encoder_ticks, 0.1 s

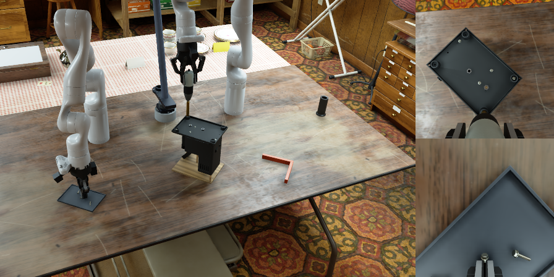R joints -19 37 4 120 -6 24 -62, 413 -469 28, 0 0 -100, -100 -2 0, 2. L joints 56 9 -10 88 17 75 116, 312 -20 372, 30 -4 -95, -10 -100 1, 36. Camera 1738 -632 1211, -73 36 -58, 41 91 5
1837,2463,2094,3409,1981,2322,1347,2,2691,2147,1937,3050,2244,2896,3368,36

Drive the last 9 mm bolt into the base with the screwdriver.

1836,2467,2093,3409,1981,2318,1347,0,2691,2150,1937,3061,2247,2885,3364,0
